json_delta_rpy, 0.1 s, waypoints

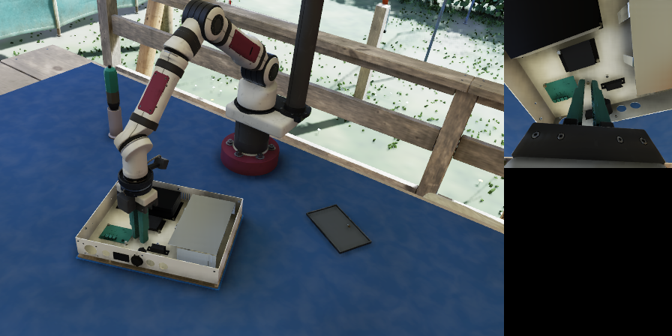R 448 -3 31, -1 0 -100, 3 100 0, 12. Camera 969 546 768, -71 -39 -58, -54 84 9

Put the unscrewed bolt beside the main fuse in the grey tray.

{"arm": {"position": {"x": 0.4, "y": 0.2, "z": -0.1}, "rotation": {"roll": 0.0, "pitch": 0.0, "yaw": -25.5}}}
